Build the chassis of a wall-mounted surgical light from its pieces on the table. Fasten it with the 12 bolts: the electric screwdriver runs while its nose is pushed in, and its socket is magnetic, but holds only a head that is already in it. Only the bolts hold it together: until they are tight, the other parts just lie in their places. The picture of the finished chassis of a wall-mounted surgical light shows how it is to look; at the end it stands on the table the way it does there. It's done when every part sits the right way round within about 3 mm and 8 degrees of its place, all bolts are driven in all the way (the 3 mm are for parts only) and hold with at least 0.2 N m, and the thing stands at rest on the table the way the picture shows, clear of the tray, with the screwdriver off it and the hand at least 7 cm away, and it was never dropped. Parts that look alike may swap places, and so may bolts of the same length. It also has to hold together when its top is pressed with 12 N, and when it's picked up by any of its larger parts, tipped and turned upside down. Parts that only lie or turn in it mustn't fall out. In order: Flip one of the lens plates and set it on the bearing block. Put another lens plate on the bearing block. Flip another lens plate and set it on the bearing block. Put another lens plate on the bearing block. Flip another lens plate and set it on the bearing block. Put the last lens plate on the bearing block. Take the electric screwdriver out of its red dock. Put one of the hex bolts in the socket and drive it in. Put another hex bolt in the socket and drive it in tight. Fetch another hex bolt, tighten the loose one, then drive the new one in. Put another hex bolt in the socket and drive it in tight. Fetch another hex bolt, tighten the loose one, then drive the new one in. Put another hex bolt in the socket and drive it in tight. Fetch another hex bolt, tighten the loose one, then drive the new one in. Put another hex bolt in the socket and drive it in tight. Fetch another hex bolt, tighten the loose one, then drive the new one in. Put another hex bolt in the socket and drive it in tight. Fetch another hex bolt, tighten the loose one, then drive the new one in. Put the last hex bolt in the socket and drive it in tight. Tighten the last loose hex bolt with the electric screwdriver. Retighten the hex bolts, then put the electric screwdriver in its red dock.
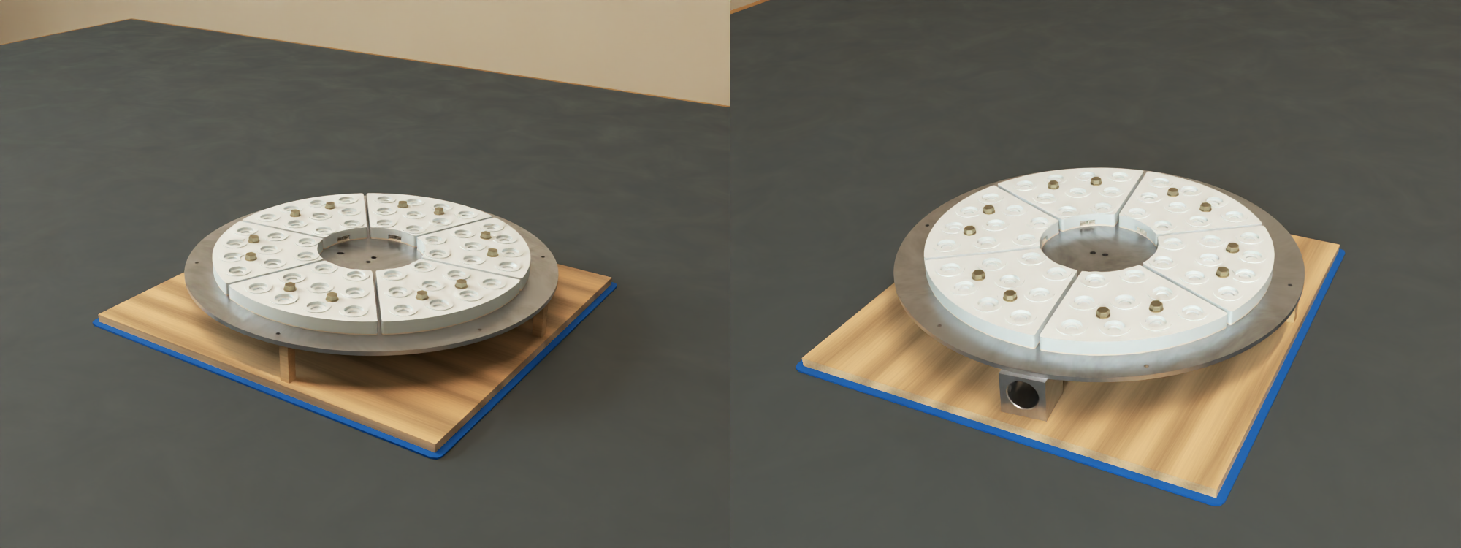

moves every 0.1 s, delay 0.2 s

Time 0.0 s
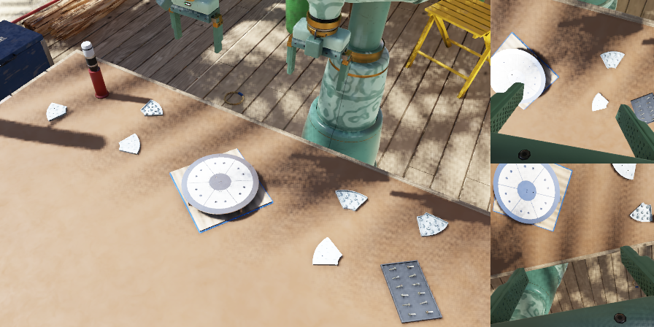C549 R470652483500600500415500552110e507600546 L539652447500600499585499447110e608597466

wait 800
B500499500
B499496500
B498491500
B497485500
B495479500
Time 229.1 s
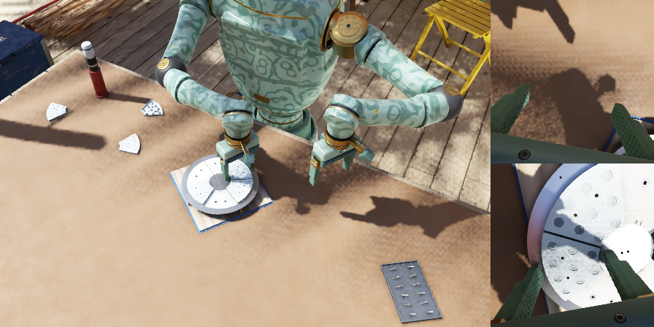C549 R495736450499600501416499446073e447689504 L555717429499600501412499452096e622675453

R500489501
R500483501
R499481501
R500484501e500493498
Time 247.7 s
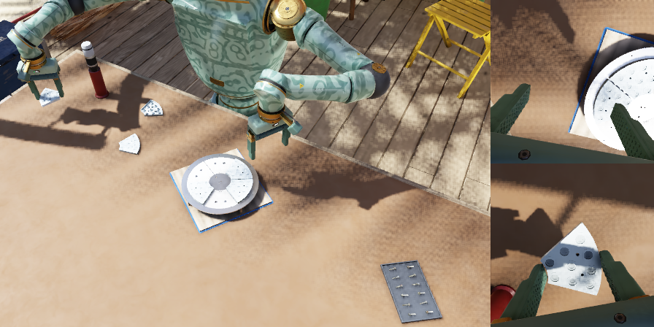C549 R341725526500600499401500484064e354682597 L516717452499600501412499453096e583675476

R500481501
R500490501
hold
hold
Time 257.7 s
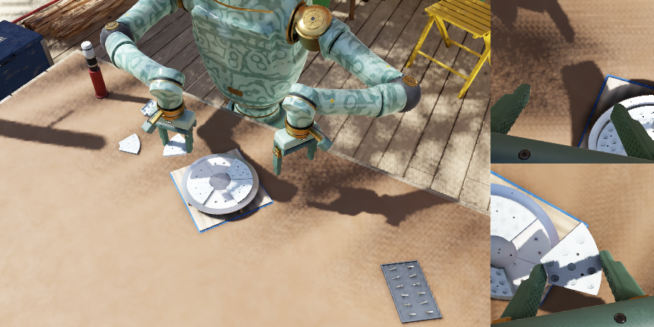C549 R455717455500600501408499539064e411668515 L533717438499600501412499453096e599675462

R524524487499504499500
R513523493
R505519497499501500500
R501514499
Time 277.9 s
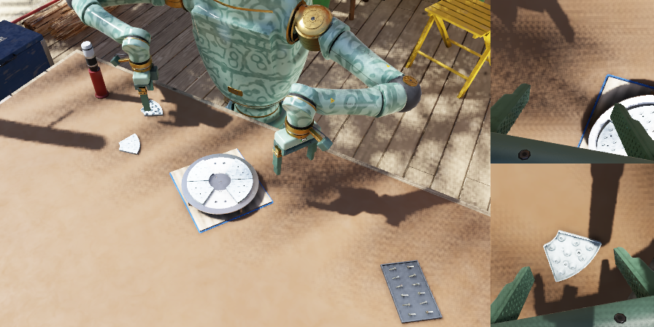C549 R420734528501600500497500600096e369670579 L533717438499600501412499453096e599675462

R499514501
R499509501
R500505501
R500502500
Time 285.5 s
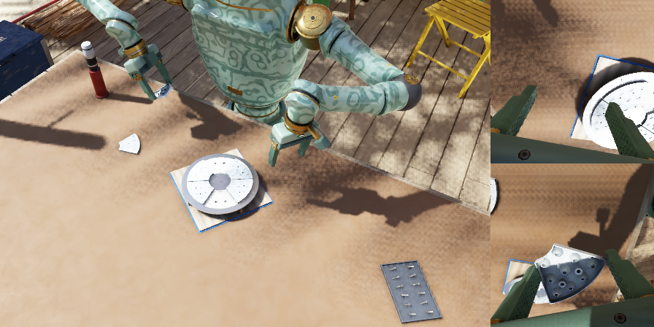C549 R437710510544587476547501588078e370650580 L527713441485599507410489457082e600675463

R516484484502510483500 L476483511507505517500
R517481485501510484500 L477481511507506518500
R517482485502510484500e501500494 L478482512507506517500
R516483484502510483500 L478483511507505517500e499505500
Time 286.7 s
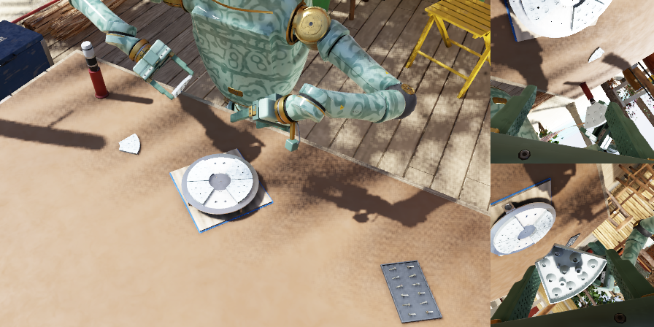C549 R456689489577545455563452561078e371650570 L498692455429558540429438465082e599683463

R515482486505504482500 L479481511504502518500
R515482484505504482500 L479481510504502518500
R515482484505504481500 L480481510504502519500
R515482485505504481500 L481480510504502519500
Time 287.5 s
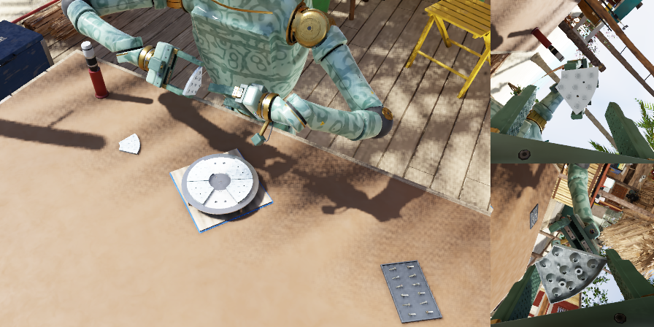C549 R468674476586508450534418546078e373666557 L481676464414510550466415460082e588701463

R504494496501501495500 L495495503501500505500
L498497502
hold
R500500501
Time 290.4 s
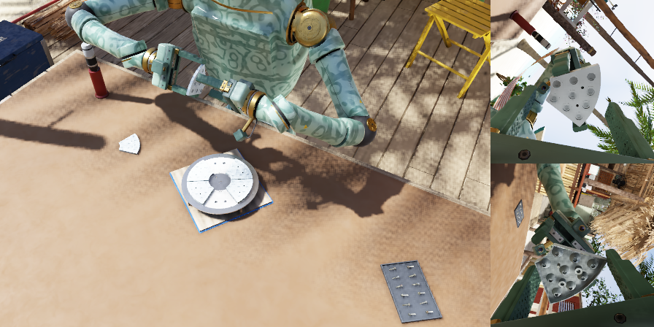C549 R471671473585500448526413543078e375673554 L472673468415499552475413458082e578708463

L496500503
hold
hold
L501500500500500500476
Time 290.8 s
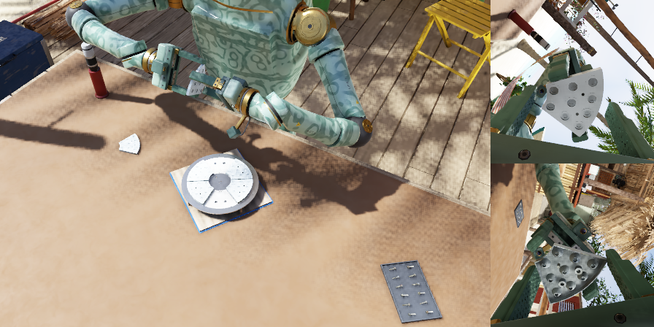C549 R471671473585500448526413543078e375673554 L469673470415499552475413458082e576708462

hold
L500500501
hold
hold
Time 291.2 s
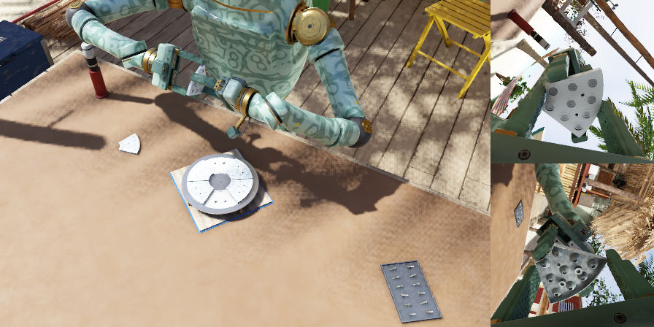C549 R471671473585500448526413543078e375673554 L469673470415499552475413458063e576708462

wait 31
R500499500500500500519
hold
hold
hold
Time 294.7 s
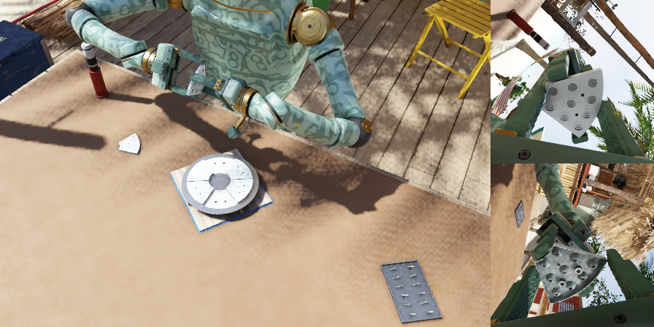C549 R471671472586500448526413543095e375672554 L469673470415499552475413458063e576708462

hold
R498500502 L503499498
R495500504 L506499496
R490500507499500501500 L510501494500499499500
R485500510498500502500 L513503492501499496500
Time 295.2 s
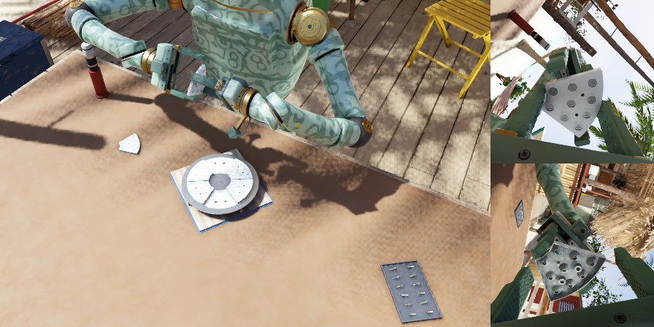C549 R470671473586500448526413543097e375672554 L469673470415499552475413458063e576708462

R484501511496500504500 L513506489502499492500
R485503510493499507500 L510510487503498489500
R488504508490498510500 L506514487504497485500
R491505506488498512500 L503516488505496483500
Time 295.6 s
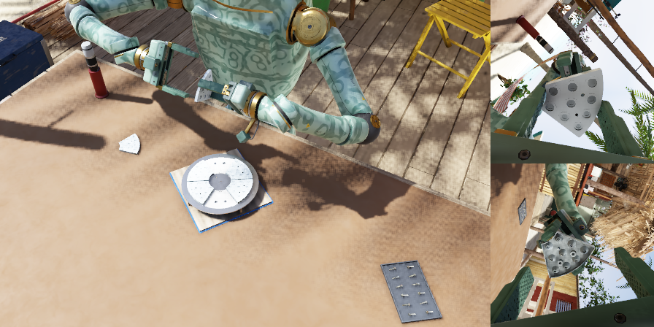C549 R464671477585501448530416546097e372673560 L474675466414505551469416456063e581705462

R493505505486498513500 L501517489505496481500
R493506505486497514500 L501517488505496481500
R493506505486498514500 L501517488505496481500
R493505505487498514500 L502517488505496481500
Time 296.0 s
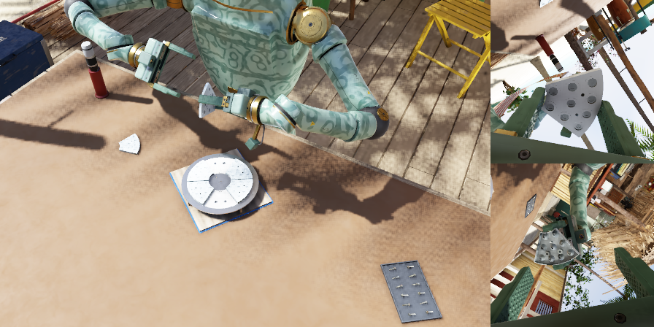C549 R460674479586508450542433561097e371672565 L475682460415523547452429448063e584698459

R493505505487498514500 L502516489505496482500
R492505505486498514500 L502516489505495482500
R493506505486497513500 L502516489504494482500
R493505505487496513500 L502515488504493482500
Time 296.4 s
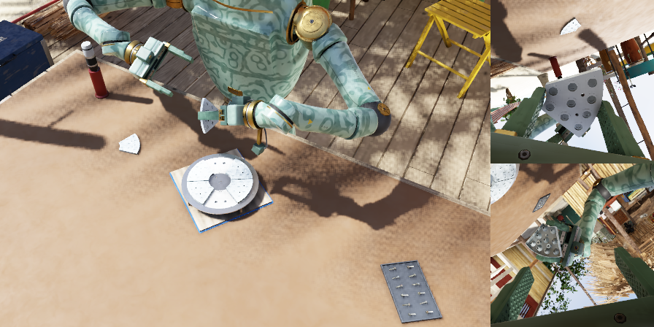C549 R457676481585516450552456573097e370669568 L476689455421542545439448440063e583691456

R493505505487496514500 L502515488503492483500
R493505505487495514500 L503516488502491483500
R494506506487494513500 L503516488502490483500
R493506506487494513500 L503516487502489483500
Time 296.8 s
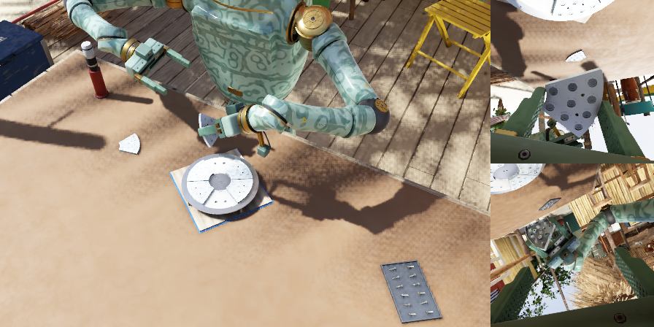C549 R454678483584524450554482582097e369669571 L477696450430559539435468431063e580686452

R493505505487494513500 L502516488502489483500
R493505505488494513500 L503515488502490483500
R493506505488494513500 L503515488501490483500
R493506505487494513500 L503515488501489484500
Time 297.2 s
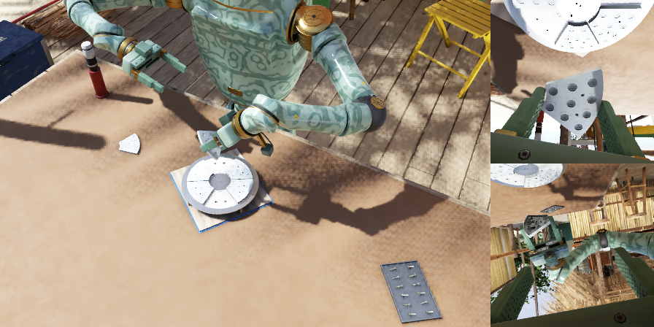C549 R451681485582531453547508588097e369669573 L478703445441574531440486421063e576681450

R493506505487494513500 L503515488500489484500
R493505505487494513500 L503515488500488485500
R492505505488493514500 L503515488498487485500
R492505505488492513500 L503514488497487486500
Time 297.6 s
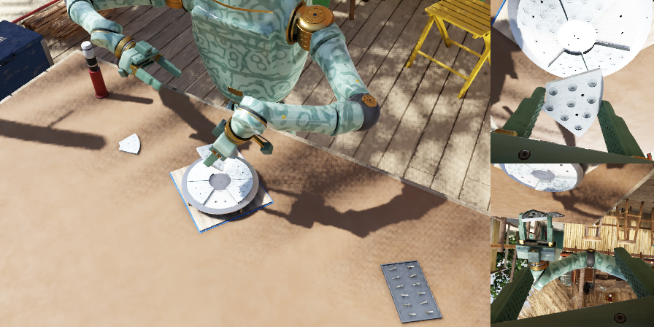C549 R448683487580538453536532588097e369670575 L480709440456586524452500412063e571678447

R492505505488491513500 L504514487496486486500
R493506505488491512500 L504514487496486487500
R493505505489491512500 L503514487496486487500
R493505505489490512500 L503514487497486487500
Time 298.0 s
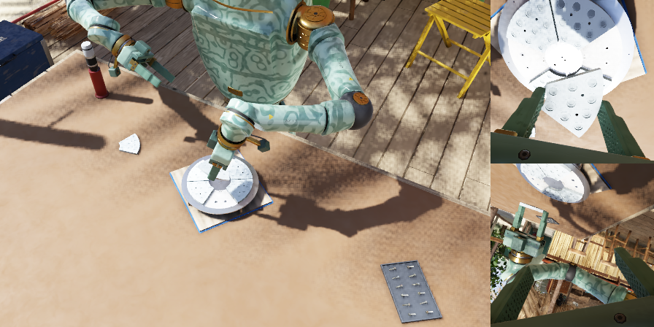C549 R444685489577546455517553583097e369670577 L481715434471595513471504404063e565675446

R493505505489490513500 L504514488497486486500
R493506506489490513500 L504514488496487487500
R493505506489490512500 L504515490496489489500
R492505505489490512500 L503517493497491491500
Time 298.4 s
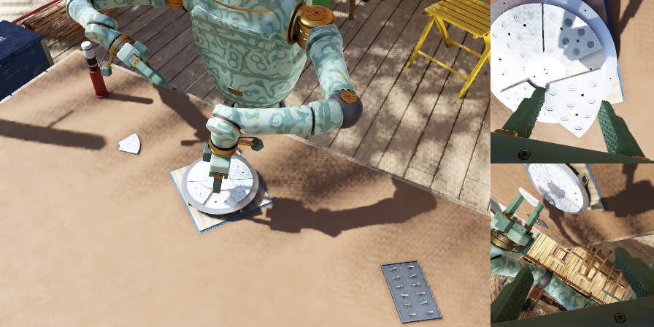C549 R441688491574553458495567574097e369670578 L482721429488599504491503400063e558672444

R492506505489490512500 L502518496499494494500
R493506505489490512500 L501518498499497497500
R493505505489489512500 L500515500
R493505505490488512500 L500510501
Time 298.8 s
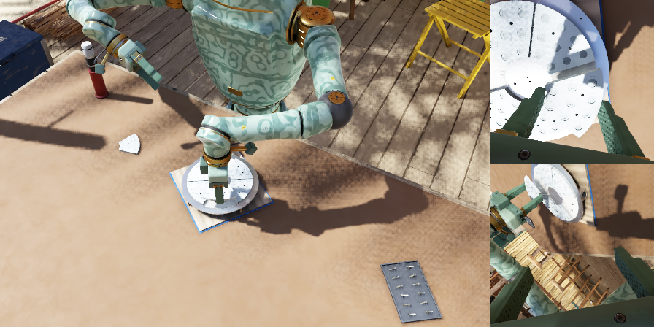C549 R438690493570559460472574561097e369671579 L483729426499600500503500400063e553673444

R492505506491488512500 L500505501
R493505506491487511500
R493505506491487511500
R493505505491487511500e500497501
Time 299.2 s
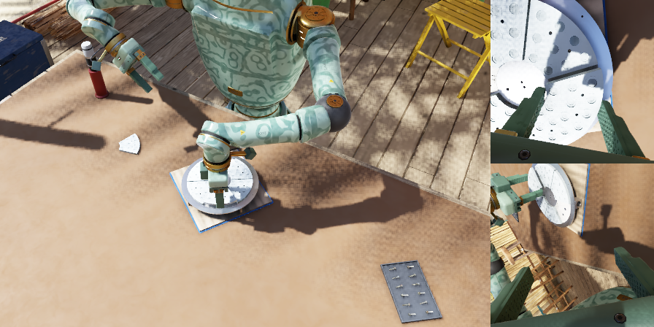C549 R435692495565565462450575543097e369671580 L483733426499600499503499400063e552675444

R493505505491487511500
R493505505491487511500
R492506505491487511500
R492505505491486511500
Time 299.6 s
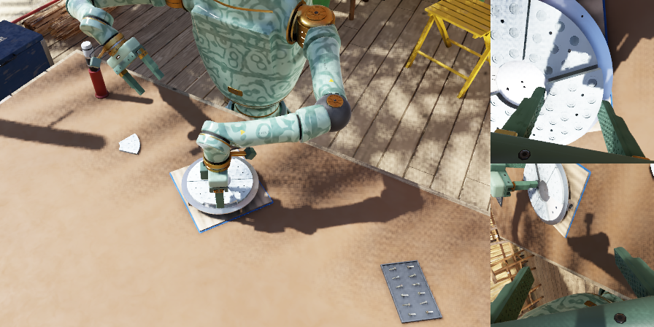C549 R432695497561571465432570522097e369670581 L483733426499600499503499400063e552675444

R493505506492486511500
R493505505492486511500
R492505505492486511500
R492505505493486510500
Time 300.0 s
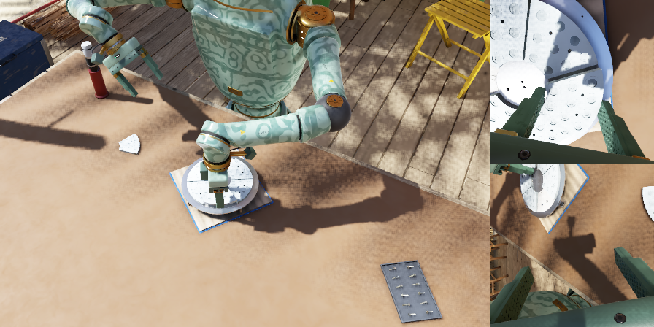C549 R429697499556576468419559499097e369671581 L483733426499600499503499400063e552675444

R492504506493485510500
R492504506494484510500
R492505506494484509500
R493505506494484509500
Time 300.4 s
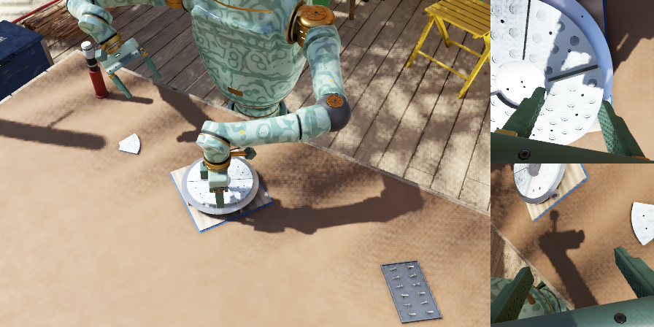C549 R426699502551581471414544475097e369671582 L483733426499600499503499400063e552675444

R492505506494484510500
R492505506494484510500
R492505505494485509500
R492505505494485509500
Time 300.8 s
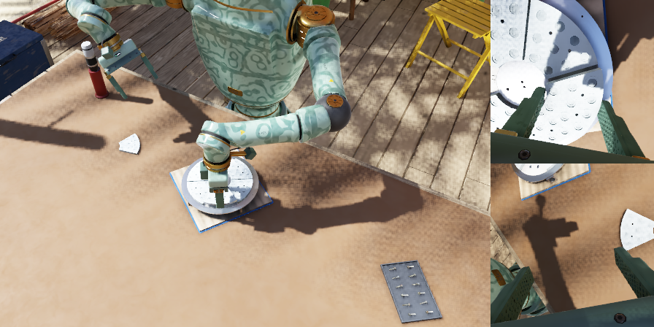C549 R423701504545586475418529451097e369672582 L483733426499600499503499400063e552675444

R492505506494484509500
R492505506495483509500
R492505505496483509500
R492505505496483508500
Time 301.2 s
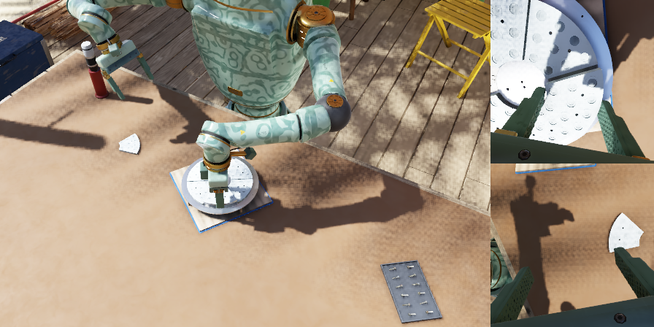C549 R419704507539589478429514431097e369672583 L483733426499600499503499400063e552675444

R492504505497483508500
R492504506497483508500
R493504505497483508500
R493505505497482508500
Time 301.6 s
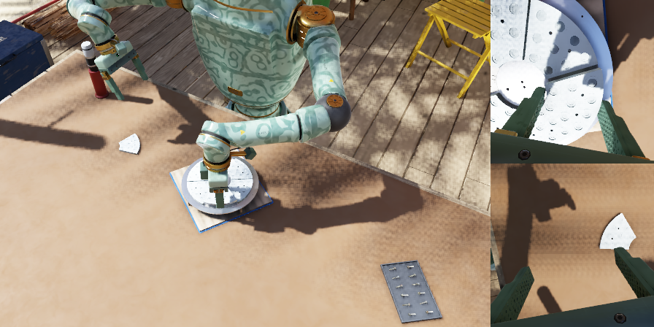C549 R416706509533593482447503415097e369673583 L483733426499600499503499400063e552675444

R493505505498482508500
R492505506498482507500
R492504506497483507500
R492504505497483508500
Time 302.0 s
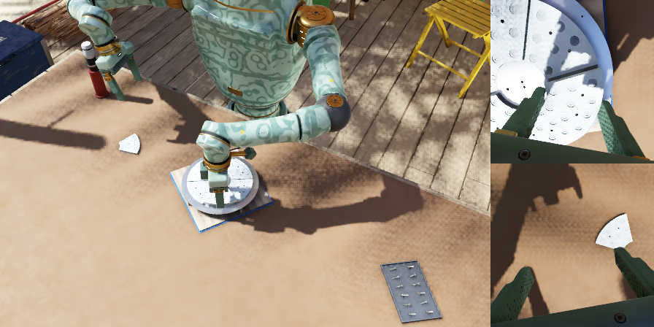C549 R413708511526596487471495404097e369673582 L483733426499600499503499400063e552675444

R492504505498482508500
R492505506499482507500
R492505506500482506500
R492504506500482505500
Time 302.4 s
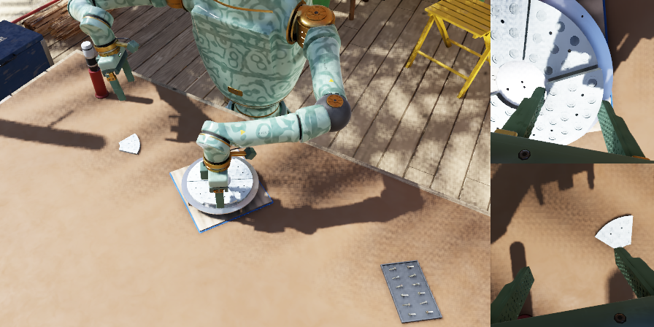C549 R409710513519598489498489401097e369674583 L483733426499600499503499400063e552675444

R492504506500481505500
R492504506500482506500
R495503504501487505500
R498501502501494502500
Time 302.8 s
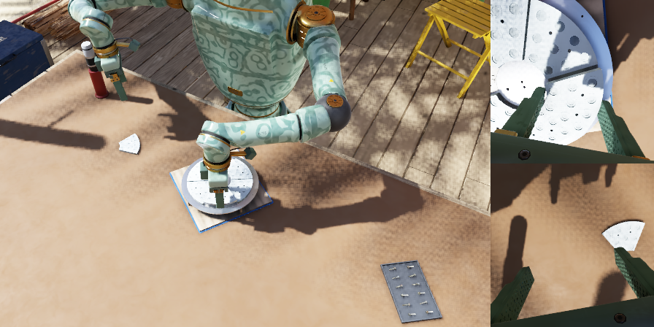C549 R405713516514599494525490404097e369675583 L483733426499600499503499400063e552675444

hold
hold
hold
hold
hold
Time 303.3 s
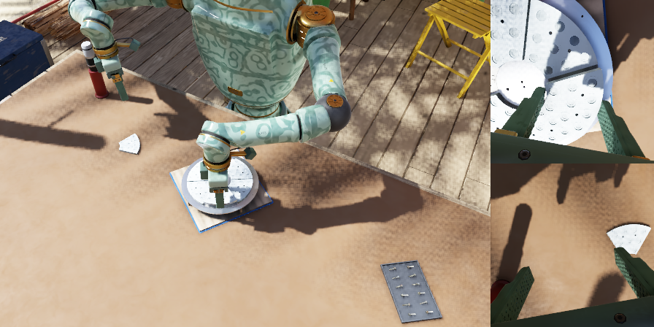C549 R404713516512599496534492406097e369675583 L483733426499600499503499400063e552675444

R498501502500494502500
R494503504500486504500
R492505505500482505500
R492505505501482505500
R492504505501483505500
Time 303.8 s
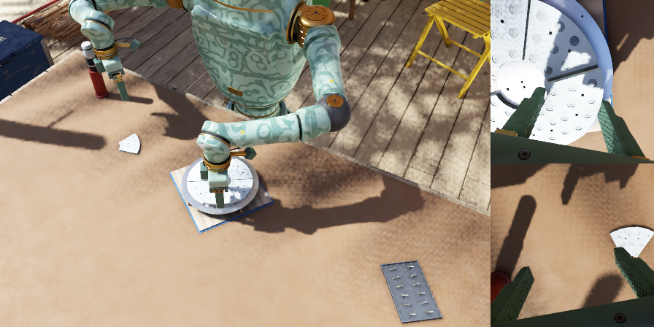C549 R403714517508600497546494411097e369676583 L483733426499600499503499400063e552675444

R493503504500484505500
R495502504500488504500
R497501503500493503500
R499500502500497501500
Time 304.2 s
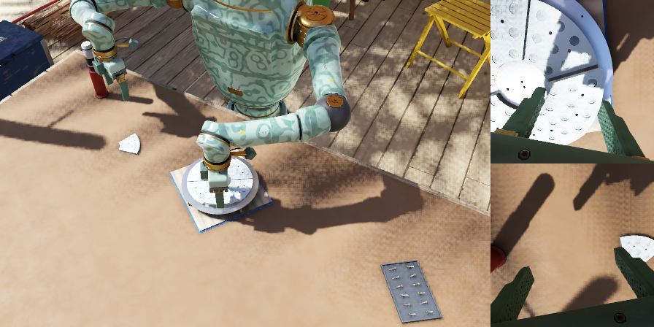C549 R399716519502600499566498425097e369677583 L483733426499600499503499400063e552675444

hold
hold
hold
hold
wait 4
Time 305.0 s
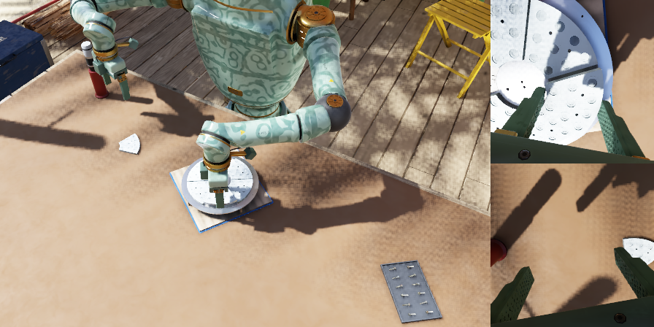C549 R399716520500600499569499427097e369677584 L483733426499600499503499400063e552675444

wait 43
L501500500
L501501500
L501502501501499501500
L500504501
L500505501
L500505501
L500504501
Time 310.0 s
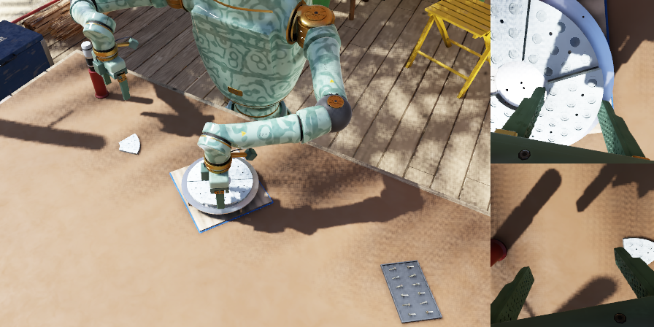C549 R399716520500600499569499427097e369677584 L483734426499600500504500400063e552676444

L500503500
L500502500
hold
hold
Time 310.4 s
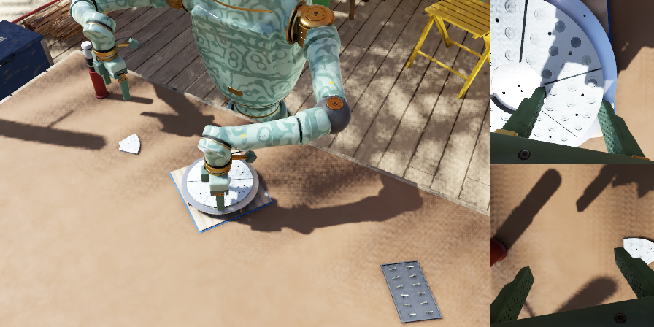C549 R399716520500600499569499427097e369677584 L483736426499600500504500400063e552677444

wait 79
L501500501500500500514
L501500501500500500510
hold
L500499500
